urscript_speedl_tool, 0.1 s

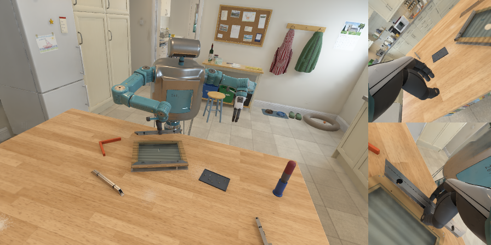R -90 648 1005, 7 99 -8, -22 10 97, 10, tips 17 29 107, 18 63 108, 6 45 63. L 367 518 1044, 1 100 0, 18 0 98, 30, tips 16 -24 124, 24 -69 125, 7 -70 125. Base. Camera 1501, 5 48 87, 99 -10 0

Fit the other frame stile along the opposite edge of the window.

speedl(in_tool([0.010, 0.010, 0.068, -0.11, -0.04, 0.07]), a=5) # right
rq_move(255) # right
set_thumb([0.000, 0.000, 0.000]) # right
set_index([0.000, 0.000, 0.000]) # right
set_middle([0.000, 0.000, 0.000]) # right
speedl(in_tool([0.000, 0.000, 0.000, 0.00, 0.00, 0.00]), a=5) # left
rq_move(175) # left
set_thumb([0.000, 0.000, 0.000]) # left
set_index([0.000, 0.000, 0.000]) # left
set_middle([0.000, 0.000, 0.000]) # left
set_base([0.000, 0.000, 0.00])
